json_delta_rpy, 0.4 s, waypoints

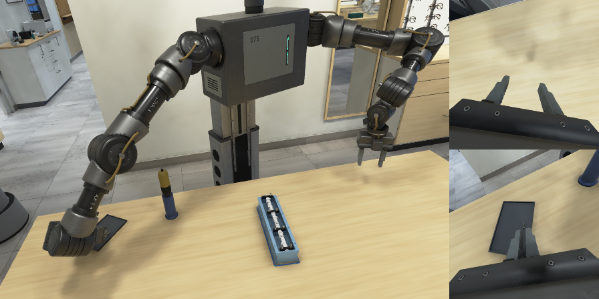R 77 -666 42, -57 43 -71, 60 80 0, 8. L 401 268 116, 0 0 -100, 73 68 0, 60. Base. Camera 904 -647 744, -75 43 -51, 53 84 -7

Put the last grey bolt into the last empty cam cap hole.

{"right": {"position": {"x": -21.2, "y": 16.1, "z": -17.4}, "rotation": {"roll": 0.0, "pitch": 0.0, "yaw": 0.3}}, "left": {"position": {"x": -0.3, "y": 0.0, "z": -0.1}}, "base": {"forward": -0.1, "left": 0.0, "turn_left": 0.0}}
